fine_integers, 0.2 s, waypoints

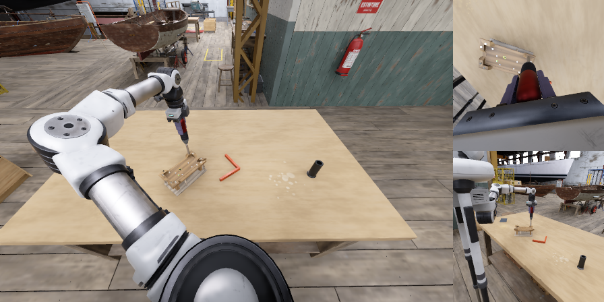R 802 201 253, 0 0 -100, 99 -15 0, 36. Base. Head 0 46. Camera 250 0 680, 69 0 -72, 0 -100 0
80209,20140,25290,23806,20480,32,3611,0,0,0,-11,8041

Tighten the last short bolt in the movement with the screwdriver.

80213,20141,25190,23820,20483,-15,1,-1,20,0,-17,8049
